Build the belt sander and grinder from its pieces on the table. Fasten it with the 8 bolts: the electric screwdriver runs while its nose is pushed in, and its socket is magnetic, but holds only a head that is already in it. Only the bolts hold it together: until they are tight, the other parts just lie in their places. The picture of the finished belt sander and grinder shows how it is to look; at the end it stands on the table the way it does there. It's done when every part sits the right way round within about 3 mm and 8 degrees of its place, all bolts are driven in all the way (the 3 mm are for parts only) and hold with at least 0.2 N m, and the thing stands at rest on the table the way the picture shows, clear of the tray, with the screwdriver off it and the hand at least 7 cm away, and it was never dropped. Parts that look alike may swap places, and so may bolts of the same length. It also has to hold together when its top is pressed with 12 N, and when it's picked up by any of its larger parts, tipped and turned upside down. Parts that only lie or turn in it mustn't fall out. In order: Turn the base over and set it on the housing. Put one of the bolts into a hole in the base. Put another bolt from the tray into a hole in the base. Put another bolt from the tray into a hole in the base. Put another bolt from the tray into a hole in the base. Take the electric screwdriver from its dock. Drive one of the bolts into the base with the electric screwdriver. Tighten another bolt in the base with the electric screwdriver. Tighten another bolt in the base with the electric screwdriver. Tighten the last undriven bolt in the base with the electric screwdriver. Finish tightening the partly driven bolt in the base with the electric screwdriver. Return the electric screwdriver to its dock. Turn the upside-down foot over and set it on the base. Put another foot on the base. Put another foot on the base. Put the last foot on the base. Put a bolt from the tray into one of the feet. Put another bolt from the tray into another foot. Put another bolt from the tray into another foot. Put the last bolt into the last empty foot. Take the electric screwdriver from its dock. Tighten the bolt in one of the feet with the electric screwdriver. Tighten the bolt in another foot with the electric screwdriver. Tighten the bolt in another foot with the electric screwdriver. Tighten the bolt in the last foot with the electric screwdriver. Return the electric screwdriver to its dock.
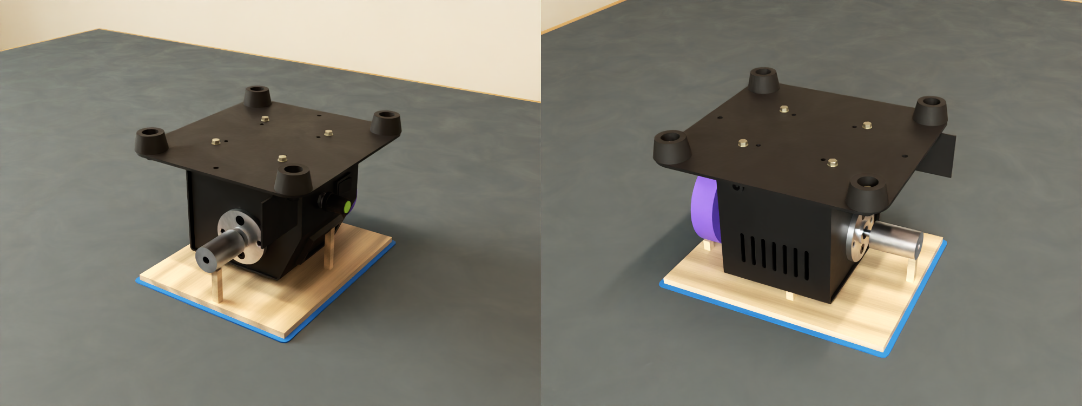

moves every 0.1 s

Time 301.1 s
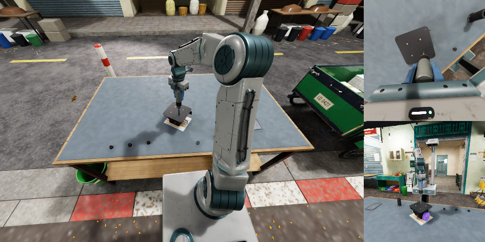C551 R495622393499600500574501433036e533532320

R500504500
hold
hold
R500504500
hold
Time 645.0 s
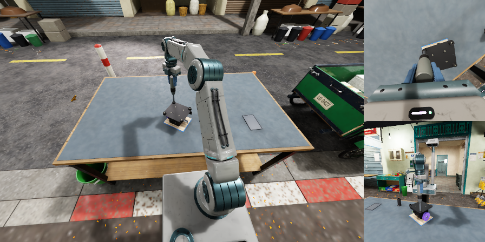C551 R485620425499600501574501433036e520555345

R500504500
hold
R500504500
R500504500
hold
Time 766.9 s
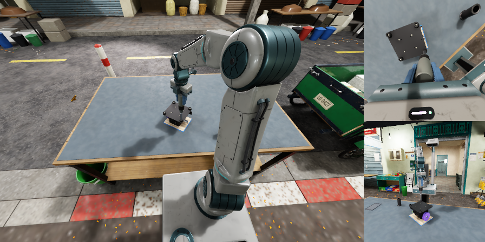C551 R499619381499600502574502433036e533525307

hold
hold
hold
hold
hold
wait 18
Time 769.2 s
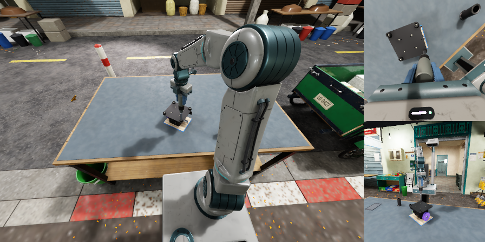C551 R499619381499600502574502433036e533525307

hold
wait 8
R500499499
hold
R500500500
R500500500
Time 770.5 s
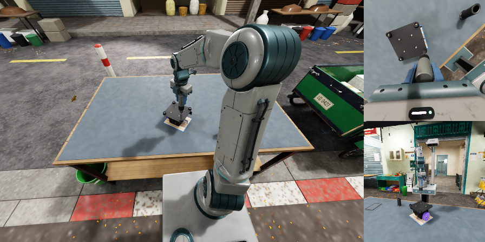C551 R499619381499600502574502433036e533525307

R500500499
hold
hold
R501499499
hold
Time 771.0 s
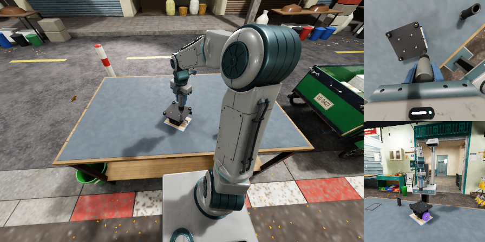C551 R499619380499600502574502433036e533525306

hold
hold
R500500500
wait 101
R500499499
hold
R500500499
R500500499
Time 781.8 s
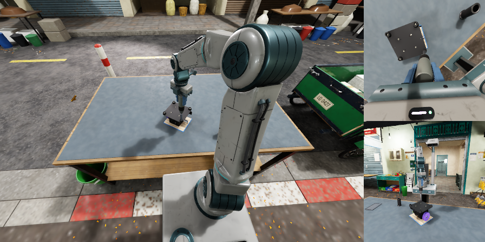C551 R499620380499600502574502433036e533525306

hold
hold
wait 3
R500500501
hold
hold
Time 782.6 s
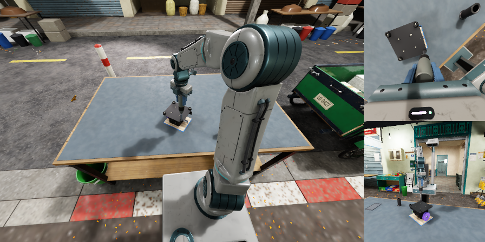C551 R499620380499600501574502433036e533525306

hold
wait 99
R500501500
R500502500
R500503500
hold
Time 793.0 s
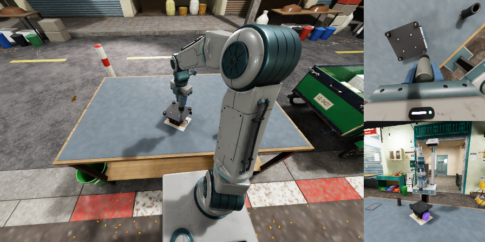C551 R499620380499600502574502433036e533525307

hold
R500502500
R500503500
hold
hold
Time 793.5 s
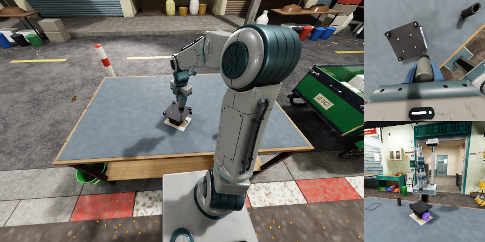C551 R499620380499600502574502433036e533525307

hold
R500503500
hold
hold
hold
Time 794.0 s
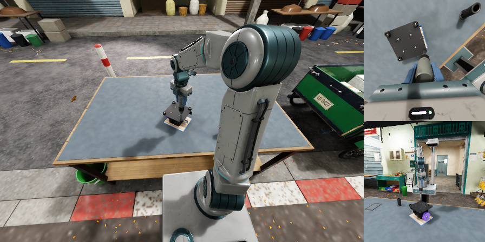C551 R499620380499600502574502433036e533525307

hold
R500503501
hold
hold
hold
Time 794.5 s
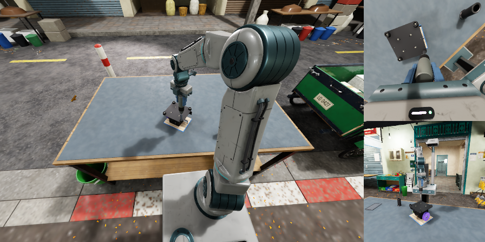C551 R499620380499600502574502433036e533525307

hold
hold
hold
hold
hold
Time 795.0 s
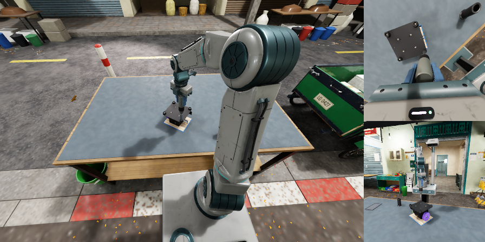C551 R499620380499600502574502433036e533525307

hold
R500502500
hold
hold
hold
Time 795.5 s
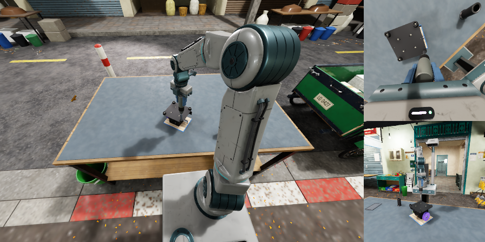C551 R499621380499600502574502433036e533525307

hold
hold
hold
hold
hold
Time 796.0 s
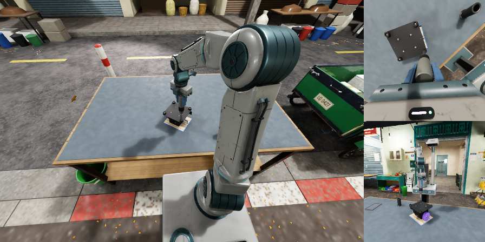C551 R499621380499600502574502433036e533525307

hold
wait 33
R500503500
R500504500
hold
hold
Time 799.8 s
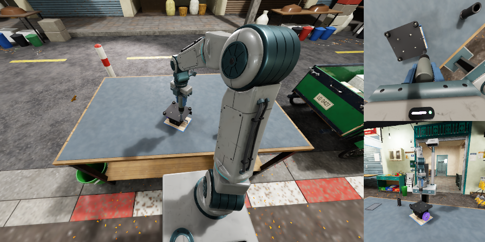C551 R499621380499600502574502433036e533525307

R500503500
R500504500
hold
hold
R500504500
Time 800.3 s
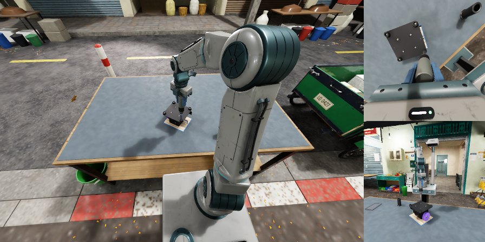C551 R499621380499600502574502433036e533525307

hold
hold
R500504500
hold
hold
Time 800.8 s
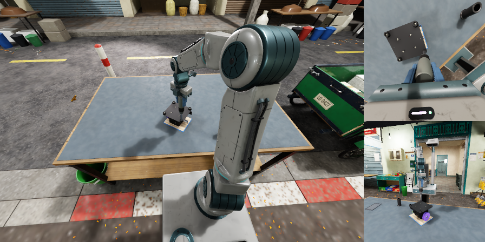C551 R499622380499600502574502433036e533525307

R500504500
hold
hold
R500504500
hold
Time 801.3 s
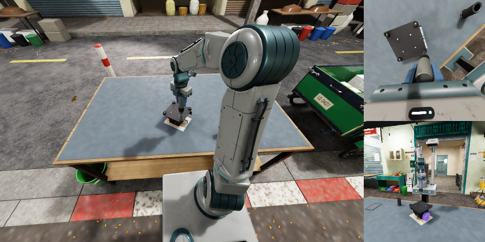C551 R499622380499600502574502433036e533525307

hold
R500504500
hold
hold
R500505500
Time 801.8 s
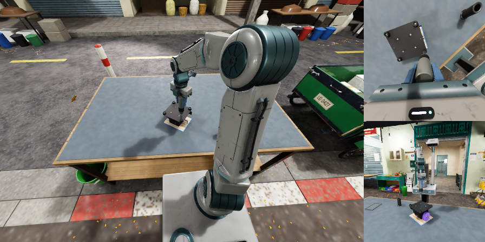C551 R499622380500600502575502434036e533525307

hold
hold
R500504500
hold
hold
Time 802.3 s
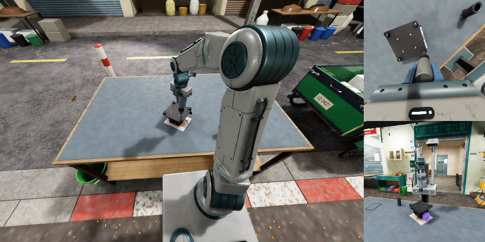C551 R499622380499600502574502433036e533525307

hold
hold
hold
hold
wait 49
R501500500
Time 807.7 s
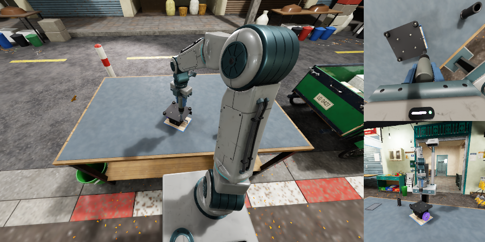C551 R499622380499600502574502433036e533525307

R501492500
R503482499500501500500
R508472499500502500500
R519470498500505500500
R534480498500509500500
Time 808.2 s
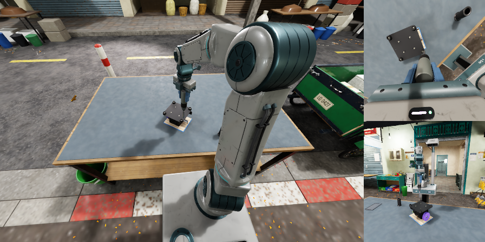C551 R505611380499600502571502429036e534523302

R546490497500512500500
R552497494500514500500
R553500492500514500500
R551502491499514500500
R551504492499514500500
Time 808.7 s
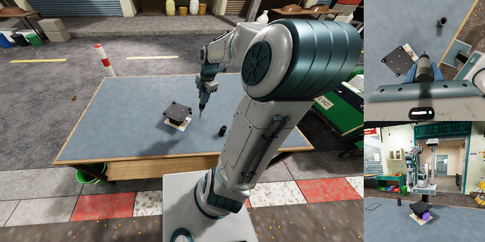C551 R532611376499600501551502414036e538521294

R552506494500514500500
R552508495500513500500
R551509494499513500500
R550510493499514500500
R549511493500514499500
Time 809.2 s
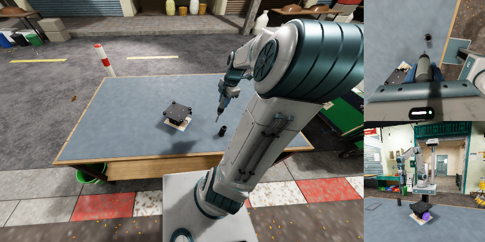C551 R559616373499600501528501404036e543521294

R544517495500512499500
R533528497500509500500
R521536498500505500500
R509537498500502500500
R502533499
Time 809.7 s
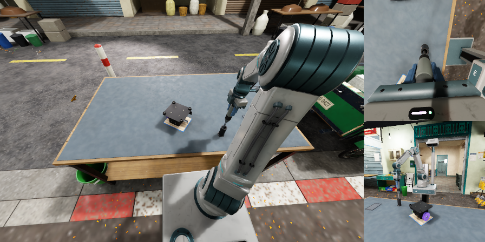C551 R571633372499600501517501401036e549524301

R501529499
R501524500
R501518500
R500511500
hold
